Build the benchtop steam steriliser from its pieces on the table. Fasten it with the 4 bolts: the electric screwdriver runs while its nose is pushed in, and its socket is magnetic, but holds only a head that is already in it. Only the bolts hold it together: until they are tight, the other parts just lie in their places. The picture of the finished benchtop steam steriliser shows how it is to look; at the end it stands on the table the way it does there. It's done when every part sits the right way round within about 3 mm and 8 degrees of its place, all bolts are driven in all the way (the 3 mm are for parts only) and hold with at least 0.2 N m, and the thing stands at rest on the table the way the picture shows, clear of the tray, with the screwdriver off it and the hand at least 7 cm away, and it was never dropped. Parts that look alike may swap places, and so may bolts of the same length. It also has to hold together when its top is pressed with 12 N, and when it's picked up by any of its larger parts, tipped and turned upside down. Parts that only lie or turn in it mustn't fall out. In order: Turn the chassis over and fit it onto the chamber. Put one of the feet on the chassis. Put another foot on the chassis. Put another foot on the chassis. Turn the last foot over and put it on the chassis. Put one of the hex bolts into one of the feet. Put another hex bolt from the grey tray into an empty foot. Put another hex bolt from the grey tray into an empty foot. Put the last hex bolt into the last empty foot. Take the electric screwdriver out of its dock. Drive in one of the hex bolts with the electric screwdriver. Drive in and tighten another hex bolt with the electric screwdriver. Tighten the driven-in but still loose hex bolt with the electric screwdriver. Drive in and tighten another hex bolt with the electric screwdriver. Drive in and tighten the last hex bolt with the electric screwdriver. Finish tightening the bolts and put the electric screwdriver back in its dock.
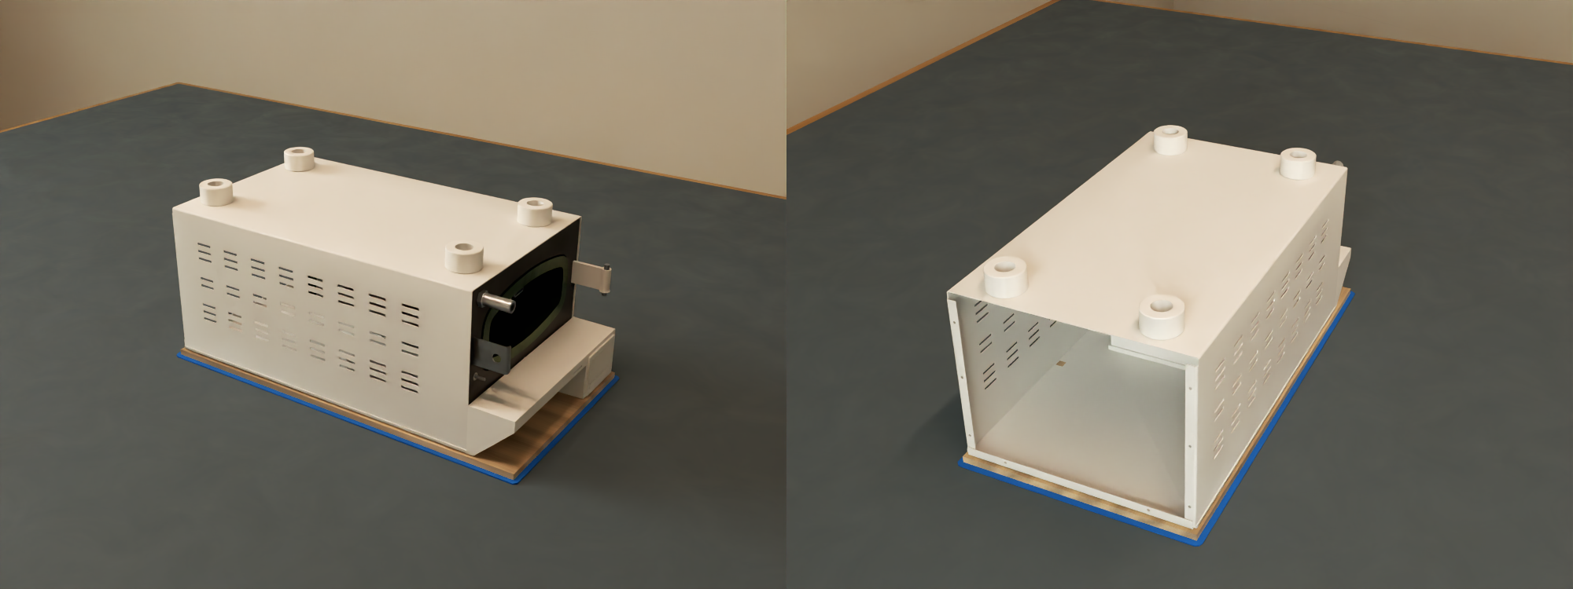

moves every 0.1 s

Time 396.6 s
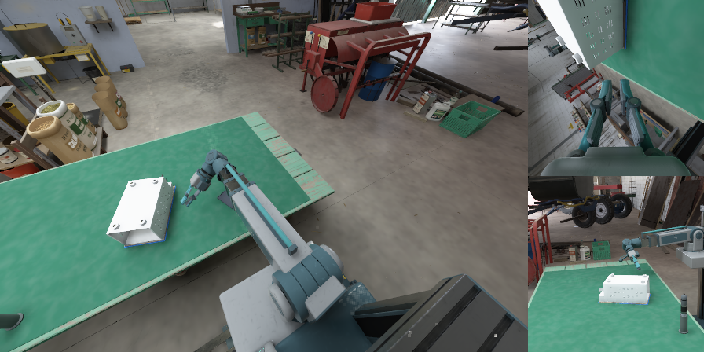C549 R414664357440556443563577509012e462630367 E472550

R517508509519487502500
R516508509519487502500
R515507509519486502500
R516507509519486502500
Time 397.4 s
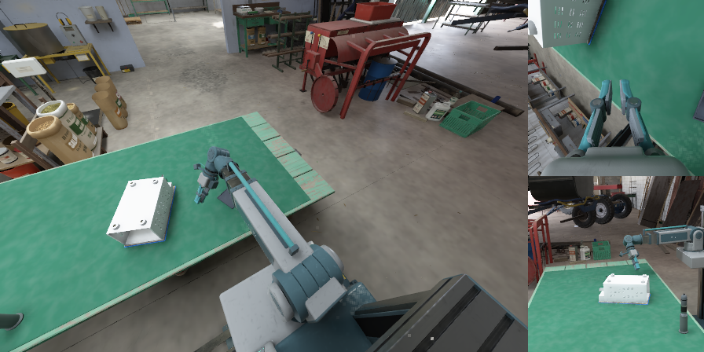C549 R426670363455578456547562562012e465625366 E472550

R517507509517484500500
R517507509516483499500
R517508508516483499500
R517508508516483498500
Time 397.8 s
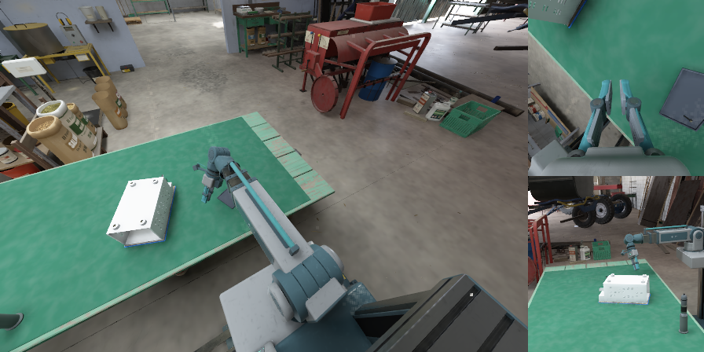C549 R432672366464586464533548582012e467623365 E472550

R517508508515482498500
R516508509515482497500
R516508509514482497500
R516508509514481496500
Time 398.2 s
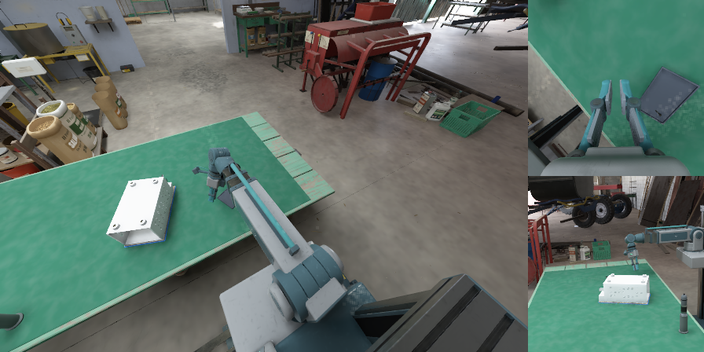C549 R437675368473592472517533593012e467622363 E472550

R517508508513481496500
R516509509513481495500
R516509509513481495500
R516509508512480495500
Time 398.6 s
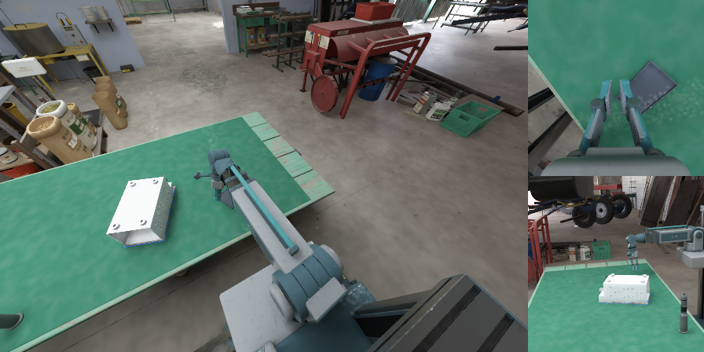C549 R444678372485597483493516598012e468623360 E472550

R517509508511480494500
R517509508511480493500
R517509508510480493500
R517510508510480492500
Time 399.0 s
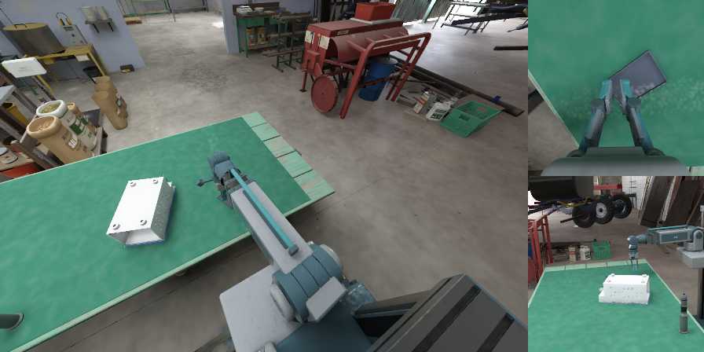C549 R450682374495600493469505595012e468624358 E472550

R517511509509480492500
R517512509509480491500
R517512508508480491500
R516512507507481491500
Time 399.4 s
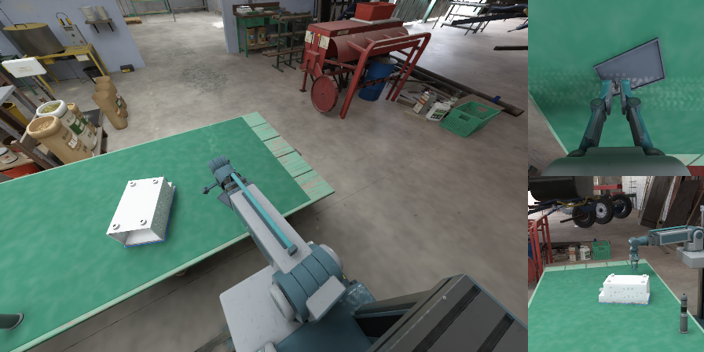C549 R456686377506600504447500585012e468627355 E472550

R515512506506483491500
R512512506505487492500
R509512504504490494500
R505509503
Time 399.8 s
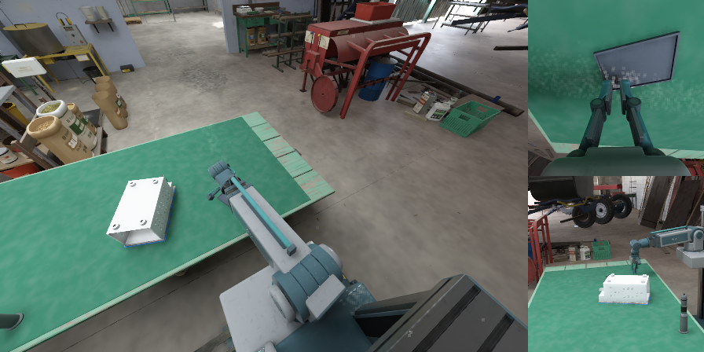C549 R460690379514598511434501575012e468631353 E472550

hold
hold
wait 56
R501501501
R503501502
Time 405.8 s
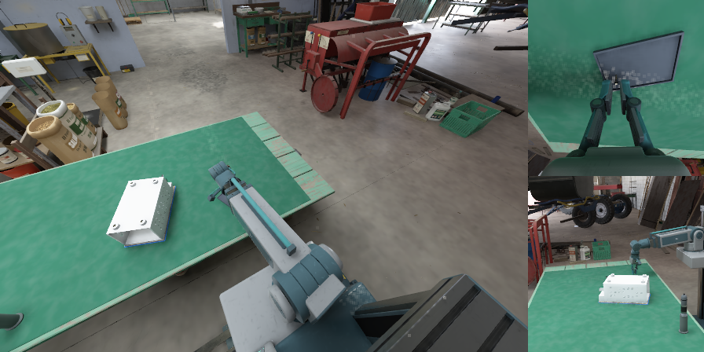C549 R461691379514598512433501575012e468632353 E472550

R504501503
R504501504
R504502504
R504503504
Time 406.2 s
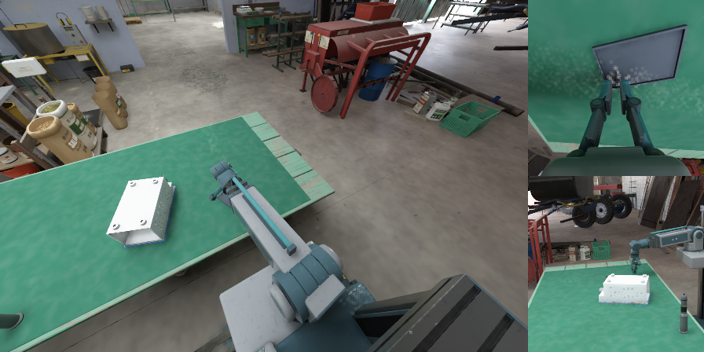C549 R462691381514598512434501575012e469633354 E472550

R504503504500501500500
R504503504
R503504503
R503504503
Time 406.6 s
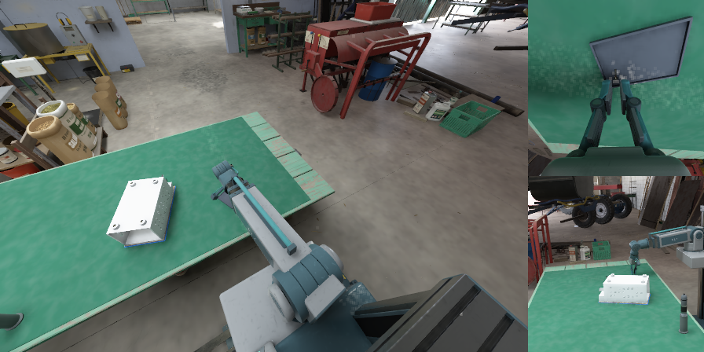C549 R464693382514598511434501575012e470634355 E472550

R503505502
R502505502
R501505501500501500500
R500505501
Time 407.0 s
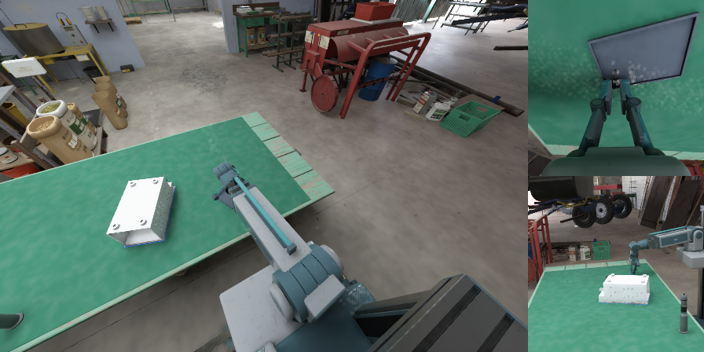C549 R464694383514598511434501575012e471635356 E472550

hold
hold
hold
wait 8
R500500500501498499500
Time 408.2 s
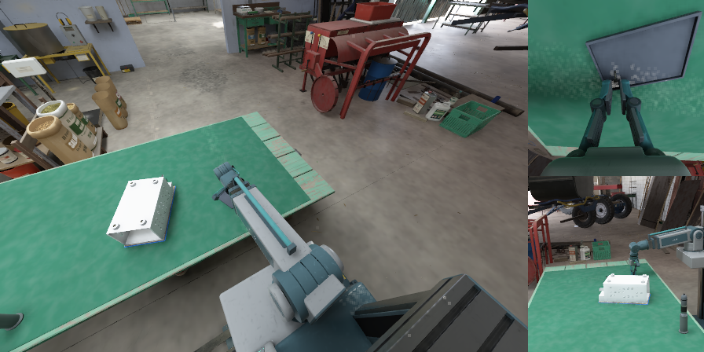C549 R464695383514598511435501576012e471636356 E472550

R500499500501495499500
R499499501500491500500
R498499502500487500500
R497500502500483500500
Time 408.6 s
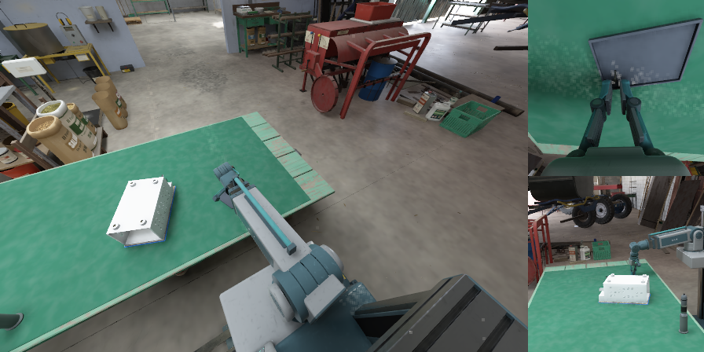C549 R464695383514598513428501569012e471635355 E472550

R496500502500481500500
R496500502500481500500
R497500502500481500500
R497500502500483500500
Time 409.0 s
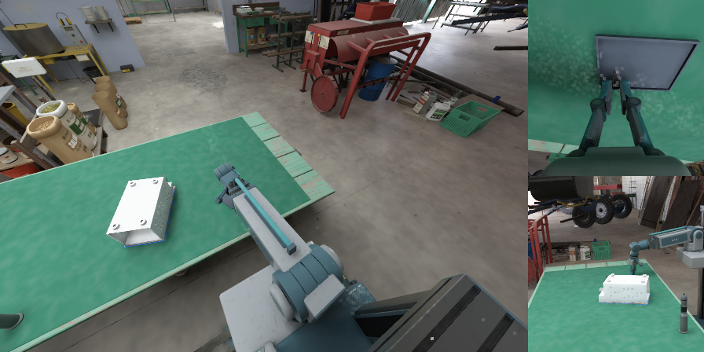C549 R463695384511598516414501551012e471635354 E472550

R498500501500485500500
R498500501500489500500
R498498501500493500500
R499494501
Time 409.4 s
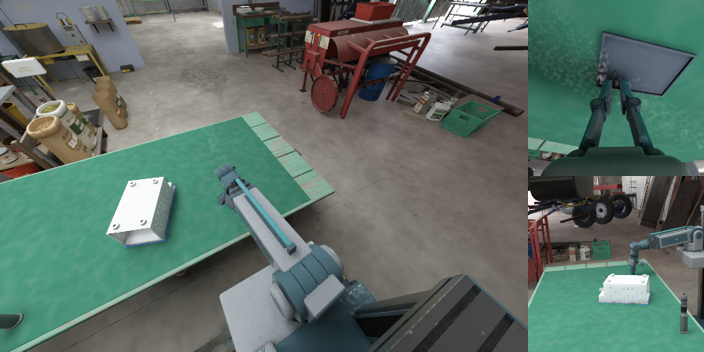C549 R462695384508598517407501537012e472635354 E472550

R500491500
R500489500
R500490500
hold
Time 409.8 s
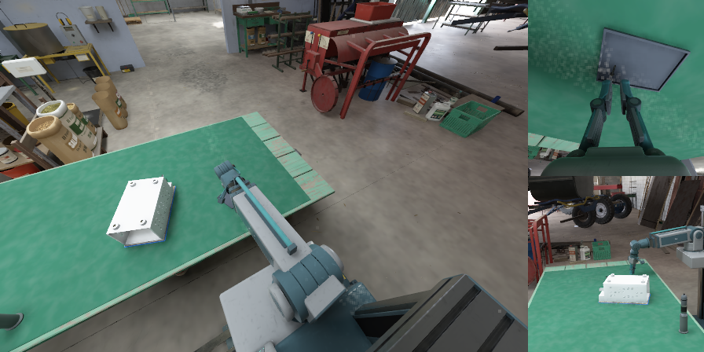C549 R462691384508598517407501537012e472633354 E472550

hold
hold
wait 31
R500497500
R500492500
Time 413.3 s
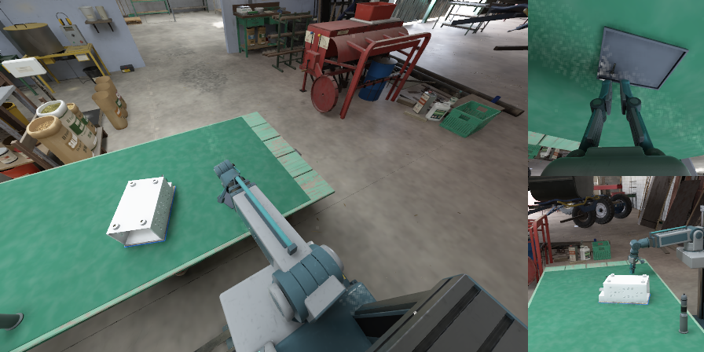C549 R462691384508598517407501537012e472632354 E472550

R500488500
R500486500
R500489500
hold
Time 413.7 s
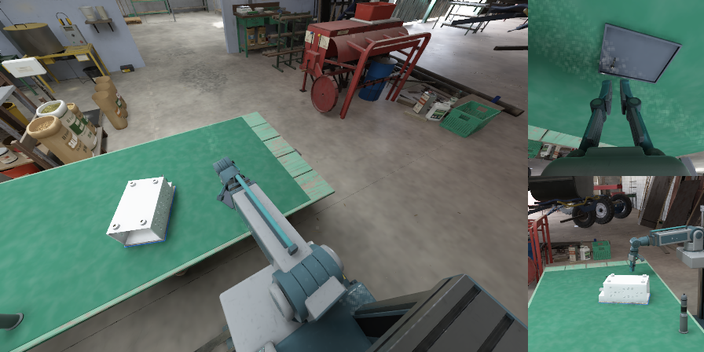C549 R462686384508598517407501537012e472629354 E472550

R500498500
hold
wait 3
B500493500
B500480500
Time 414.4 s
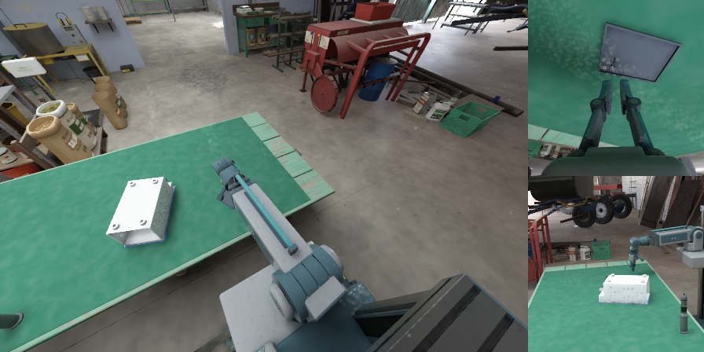C549 R463686385508598517407501537012e473628355 E472550

B500465500
R502500501 B500453501
B501446501
B500446500
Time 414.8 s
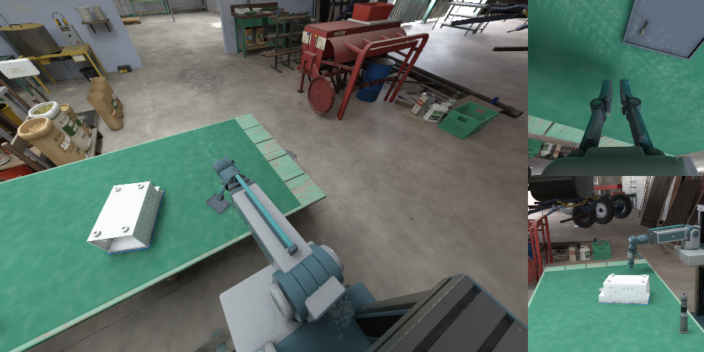C550 R464688382508598518407501536012e475630352 E472550

B499451500
B500462500
B501477500
hold
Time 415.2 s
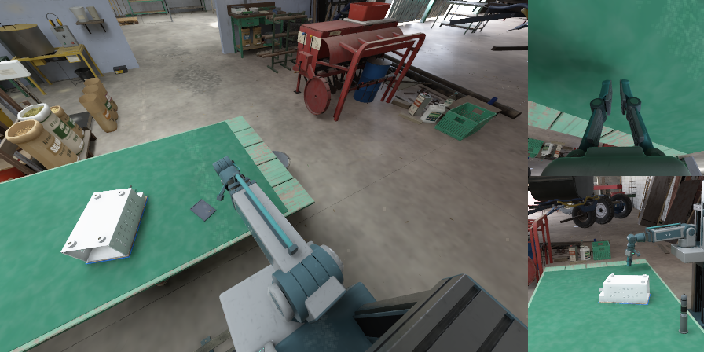C550 R462687382507598517406501535012e473629352 E472550

hold
hold
hold
hold
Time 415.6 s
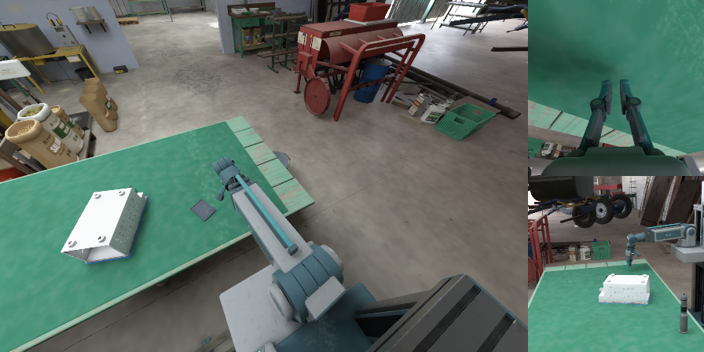C550 R464689381508598517407501537012e474631350 E472550

hold
hold
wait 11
R499500499
R494499496501501500500
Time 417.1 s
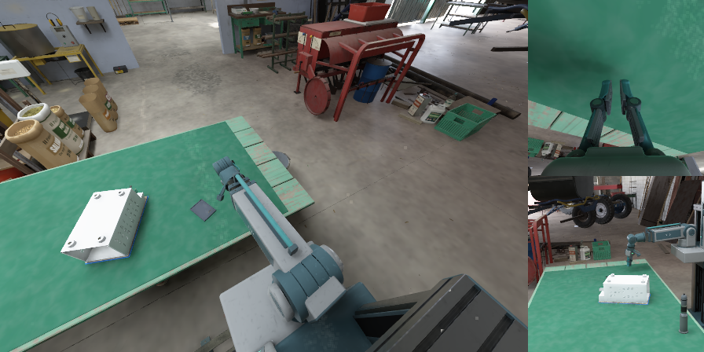C550 R462687381508598518406501535012e473629352 E472550

R488498492
R478498485502503499500
R469498478503504498500
R459498472505505498500
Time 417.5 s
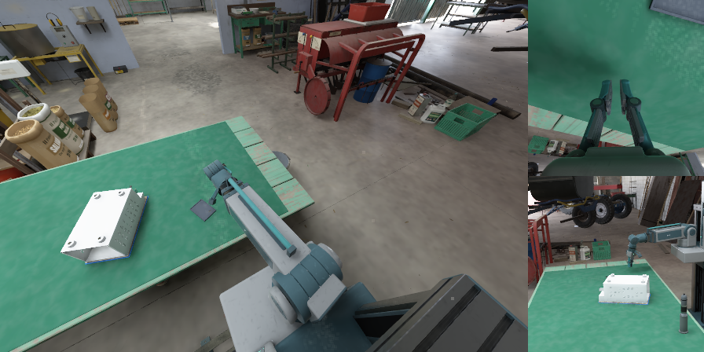C550 R454686376510597520408501539012e467629347 E472550

R453498469505505498500
R450500468505506498500
R451504468505506498500
R456509471504505498500
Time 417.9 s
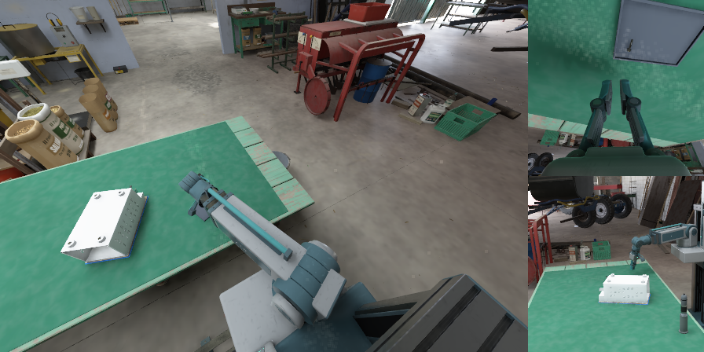C550 R437687364514595526411501545012e451630336 E472550

R464512476503504499500
R476514484502503499500
R486512491
R494508496
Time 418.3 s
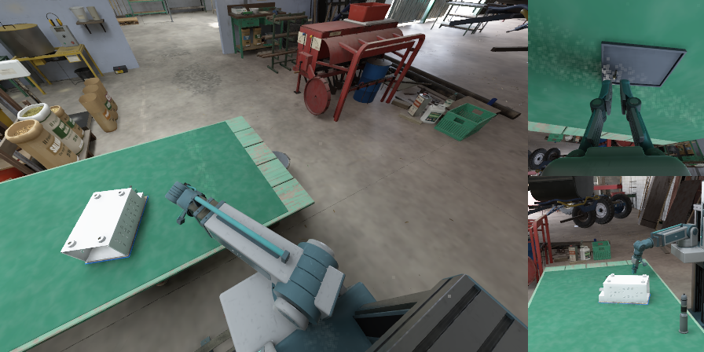C550 R428691359517594528412501548012e441634330 E472550

hold
hold
hold
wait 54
R501500501
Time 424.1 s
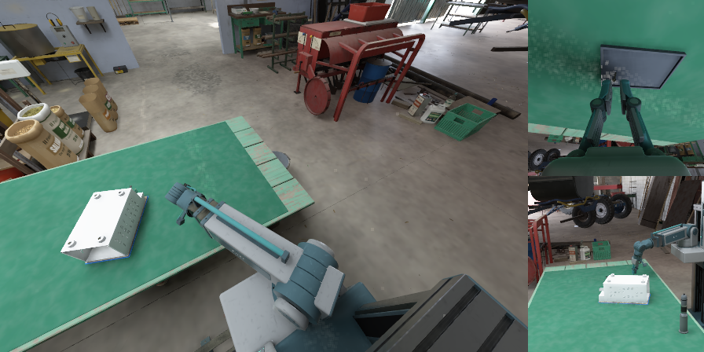C550 R428692359516595528412501548012e440635329 E472550

R502501502500501500500
R503502504500503500500
R503502504500504500500
R503502504500505500500
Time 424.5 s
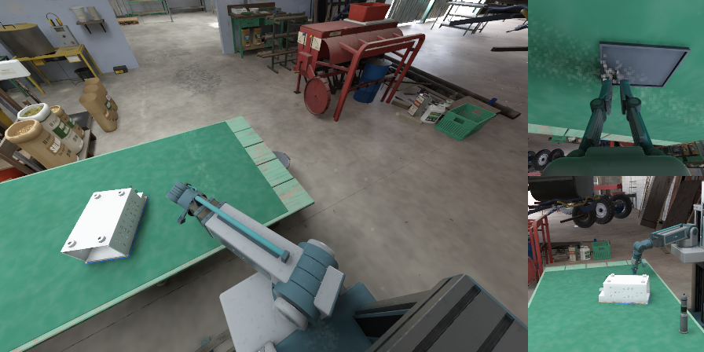C550 R429692360517595527414501550012e441635331 E472550

R503502503500505500500
R504503504500505500500
R504504504500505500500
R504504504500506500500
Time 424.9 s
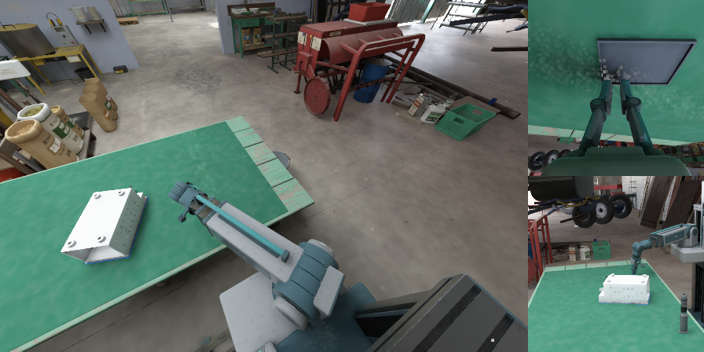C550 R430694361519595526417501556012e441636332 E472550

R503504504500507500500
R503504503500507500500
R503505503500508500500
R502505502500507500500
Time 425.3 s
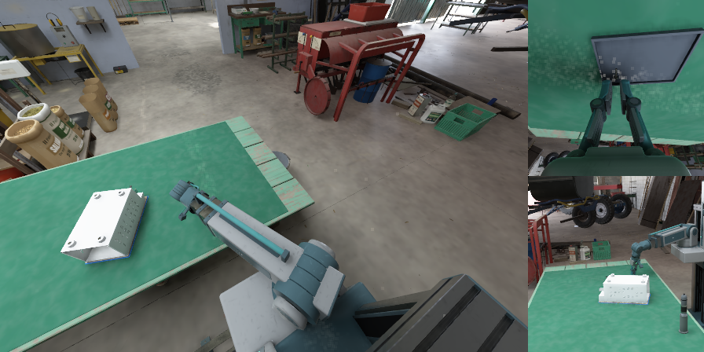C550 R432695363521595524423501564012e441637334 E472550

R501505501500506500500
R500504500500504500500
R500505500
R500504500500501500500
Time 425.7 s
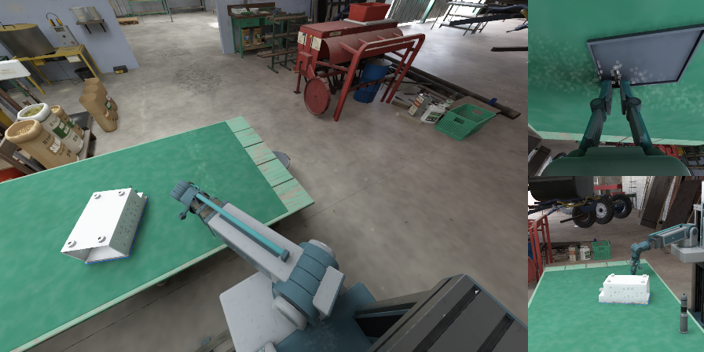C550 R432696363522595523426501567012e440639335 E472550

hold
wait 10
R499500499
hold
hold
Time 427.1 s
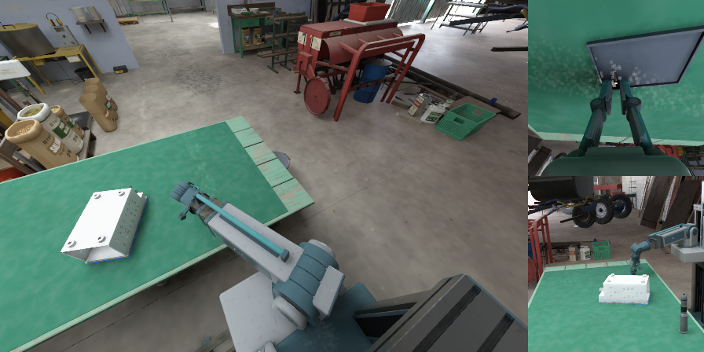C550 R431697362522595523426501567012e440639335 E472550

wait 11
R500501500
hold
R500501500
R500501500500500500489
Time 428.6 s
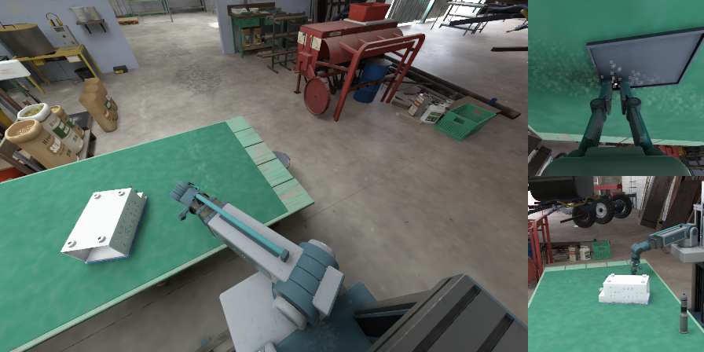C550 R431697362522595523426501567012e440639335 E472550

hold
hold
hold
hold
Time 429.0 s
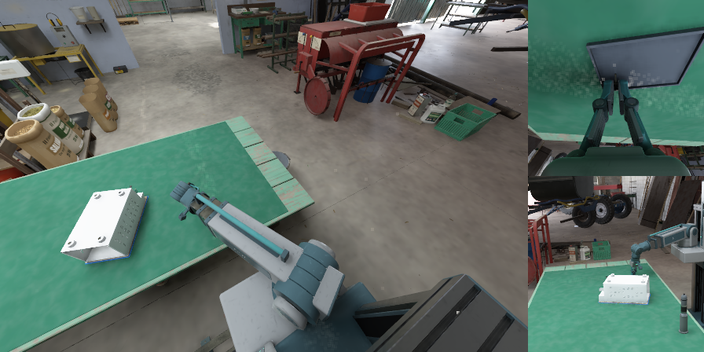C550 R431697362522595523426501567007e440639335 E472550

hold
hold
hold
R500501500
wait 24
R500499500
R500492500
R498485500499502501500
R494480500498506504500
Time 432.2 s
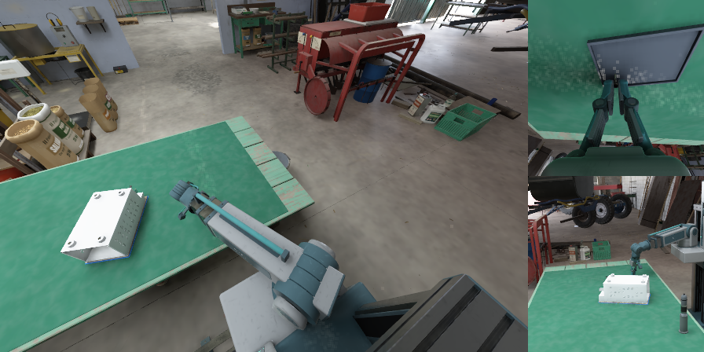C550 R431696362522595523426501567007e440637335 E472550

R488479501496512507500
R484481501495516508500
R481484501493518509500
R480486501493519509500
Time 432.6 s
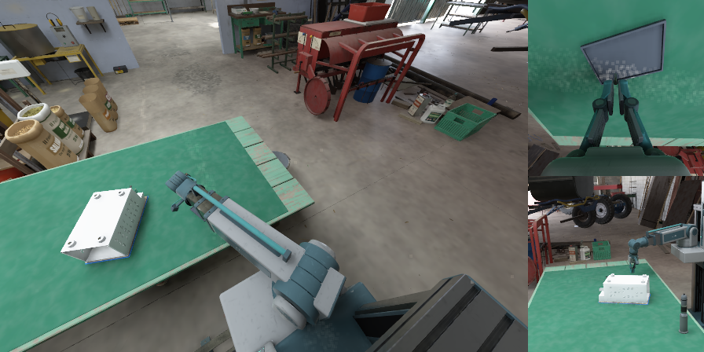C550 R426688362517598514439499579007e438631339 E472550

R480488502492520510500
R481488503492520509500
R481489502491520508500
R481489502491520508500
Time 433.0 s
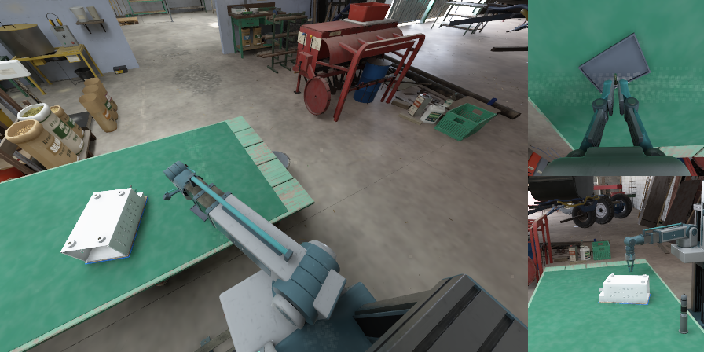C550 R419684363508600502460502592007e435626346 E472550

R481490501491520507500
R480490501490520507500
R479491501490520506500
R479491502489520505500
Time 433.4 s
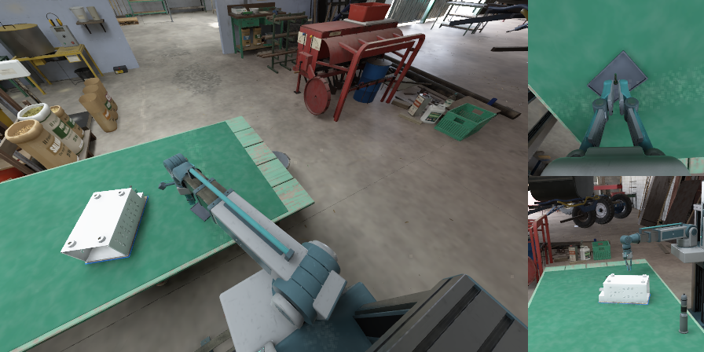C550 R413681364499600491480509598007e433623353 E472550

R480491502489520505500
R480490502489519505500
R480490502489519504500
R480490502488519504500
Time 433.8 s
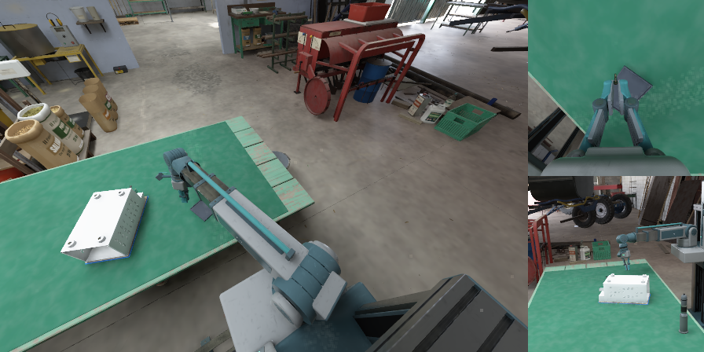C550 R405677364489597478506523597007e430622359 E472550

R480491502487520503500
R481491501487519503500
R481492500487519502500
R480492500487518502500
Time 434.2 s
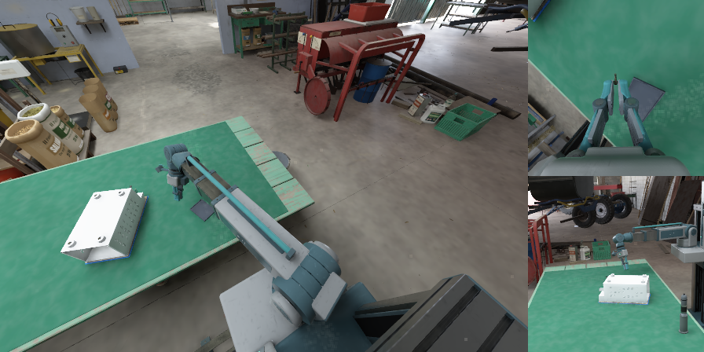C550 R398673365479592467527538588007e428621366 E472550

R479492501486518501500
R479492502485518501500
R480492503485518501500
R480492503485518501500
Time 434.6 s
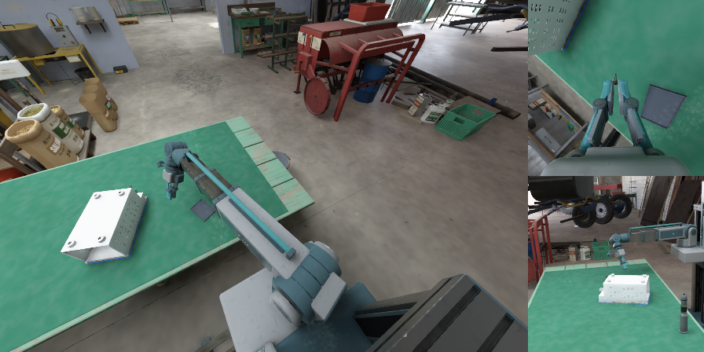C550 R390671365470585457545553572007e426622371 E472550

R480492502485517500500
R480492502484517499500
R480492501484516499500
R480493501483516499500
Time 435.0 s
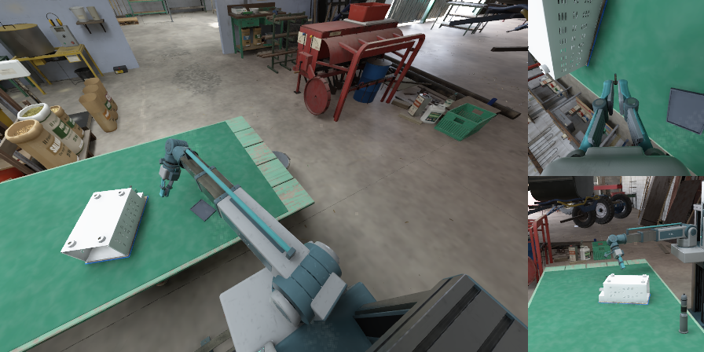C550 R384668366462578450557563553007e424624376 E472550

R480493501483516499500
R479493501482516498500
R479493501482515498500
R480493501482514498500
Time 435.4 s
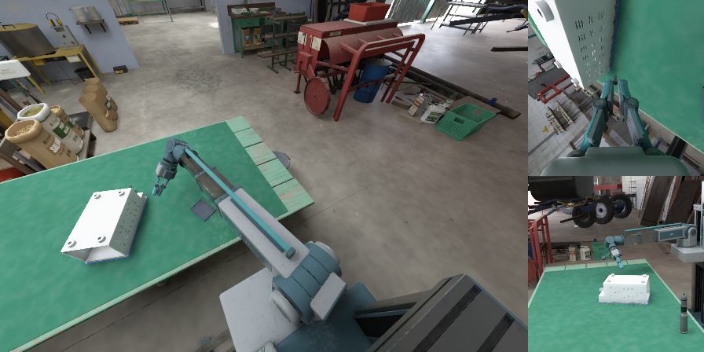C550 R377666366453567443567570527007e421627380 E472550

R481493501482514498500
R481493501482513497500
R480494501481513497500
R479494501481512497500
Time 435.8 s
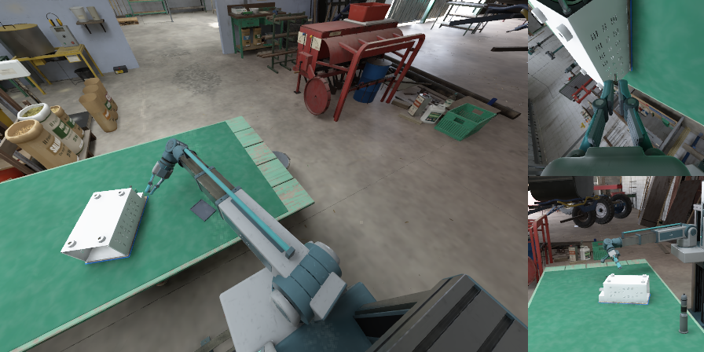C550 R369663366444554437572570496007e418630383 E472550

R479493501480512497500
R480493501480511497500
R480493501480511497500
R480494502480510496500
